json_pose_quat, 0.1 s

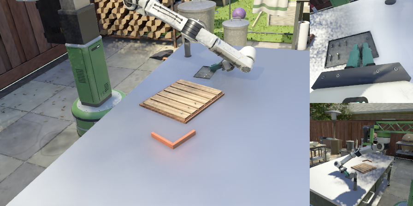R 713 112 781, -89 10 -45, 11 99 0, 13. Base. Camera 1254 -1514 1559, -44 75 -50, 89 45 -10
{"arm": {"position": [0.713, 0.112, 0.781], "rotation": [0.521, -0.047, -0.852, -0.029], "gripper": 0.013}, "base": [0.000, 0.000, 0.000]}

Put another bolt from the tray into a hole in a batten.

{"arm": {"position": [0.713, 0.112, 0.780], "rotation": [0.520, -0.046, -0.853, -0.028], "gripper": 0.007}}
